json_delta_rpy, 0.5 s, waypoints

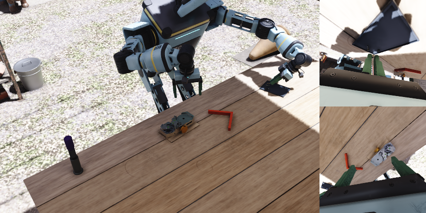R 556 -302 267, 0 0 -100, -51 -86 0, 104. L 545 310 48, -50 -47 -73, 69 -72 0, 8. Base. Camera 1667 -1123 1288, -68 40 -62, 57 82 -8

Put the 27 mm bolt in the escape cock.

{"right": {"position": {"x": 0.0, "y": 0.0, "z": -0.1}}, "left": {"position": {"x": 0.0, "y": 0.3, "z": 10.4}, "rotation": {"roll": -0.1, "pitch": 0.1, "yaw": 0.0}, "grip": 0.00}}
